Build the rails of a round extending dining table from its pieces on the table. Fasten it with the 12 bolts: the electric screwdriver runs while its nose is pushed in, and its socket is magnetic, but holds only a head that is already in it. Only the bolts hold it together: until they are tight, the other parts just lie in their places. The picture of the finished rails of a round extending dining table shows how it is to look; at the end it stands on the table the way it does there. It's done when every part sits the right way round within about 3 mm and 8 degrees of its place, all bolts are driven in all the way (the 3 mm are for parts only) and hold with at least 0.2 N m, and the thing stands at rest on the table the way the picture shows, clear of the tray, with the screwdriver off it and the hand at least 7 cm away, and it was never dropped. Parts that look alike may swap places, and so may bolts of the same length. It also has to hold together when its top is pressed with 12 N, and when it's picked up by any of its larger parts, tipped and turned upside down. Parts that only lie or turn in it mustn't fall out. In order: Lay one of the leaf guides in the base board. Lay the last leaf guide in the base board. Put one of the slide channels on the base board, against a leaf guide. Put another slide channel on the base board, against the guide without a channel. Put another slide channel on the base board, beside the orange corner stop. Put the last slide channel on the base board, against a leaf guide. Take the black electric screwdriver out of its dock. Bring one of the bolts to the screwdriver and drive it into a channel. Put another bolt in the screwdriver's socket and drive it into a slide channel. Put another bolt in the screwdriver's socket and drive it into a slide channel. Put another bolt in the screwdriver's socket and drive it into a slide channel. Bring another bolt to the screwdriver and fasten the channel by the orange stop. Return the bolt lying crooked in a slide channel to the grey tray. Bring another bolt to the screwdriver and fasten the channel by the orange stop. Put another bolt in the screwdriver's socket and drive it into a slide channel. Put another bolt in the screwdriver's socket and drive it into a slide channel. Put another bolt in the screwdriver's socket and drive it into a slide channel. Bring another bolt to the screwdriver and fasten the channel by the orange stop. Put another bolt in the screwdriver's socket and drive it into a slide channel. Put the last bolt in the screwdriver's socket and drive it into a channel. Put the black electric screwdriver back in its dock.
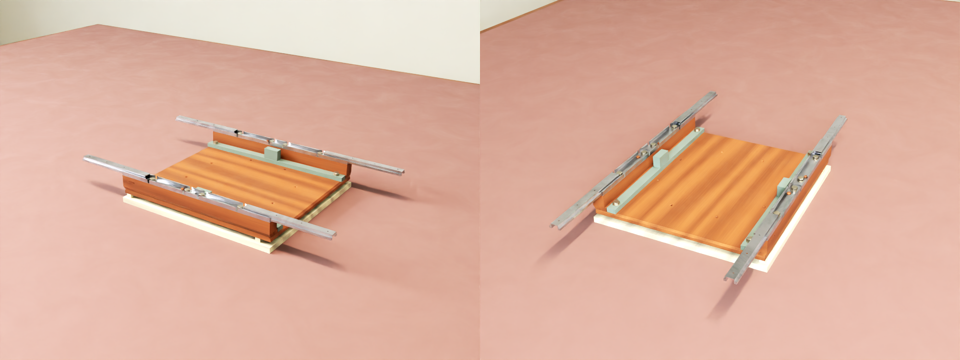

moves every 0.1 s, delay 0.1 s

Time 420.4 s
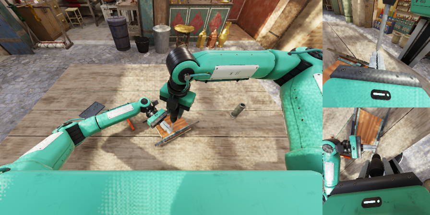C552 R507598316501600499587499450037e598551326 L507639316569518430429500430002e391620304 E500552

R499499499500476501500
R499499499500474500500
R499499498500474500500
R500499498500474501500
R500499498500474501500
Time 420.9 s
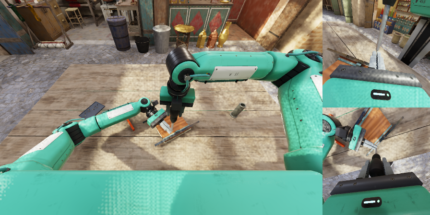C552 R506598316501600500600499492037e598553326 L507639316569518430429500430002e391620304 E500552

R500499498500474501500
R500498498500474500500
R499498498500474500500
R500498498500474500500
R500498499500474500500
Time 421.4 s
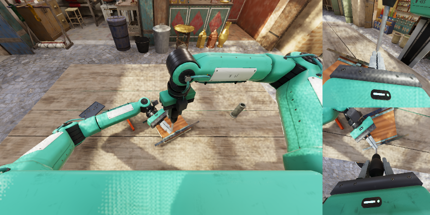C552 R506598316500600500592500539037e597555326 L507639316569518430429500430002e391620304 E500552

R500498499499481500500
hold
hold
R500498498500500500500
hold
